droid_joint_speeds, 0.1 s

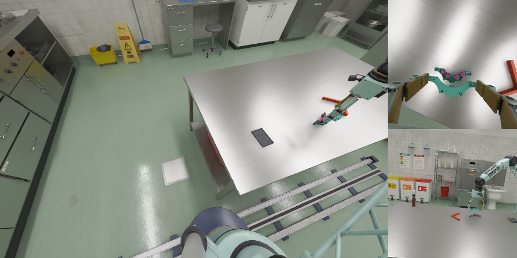R joints 5 49 77 0 53 100, 952 -82 81, 1 -1 -100, 97 -25 1, 148. Torso joints 8. Base. Head 38 56. Camera 36 254 666, 44 35 -83, 62 -79 0

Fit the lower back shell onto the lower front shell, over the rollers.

[0.00, 0.05, 0.02, 0.00, -0.07, 0.00, 0.21, 0.000, 0.000, 0.000, 0.00, 0.00, 0.00]
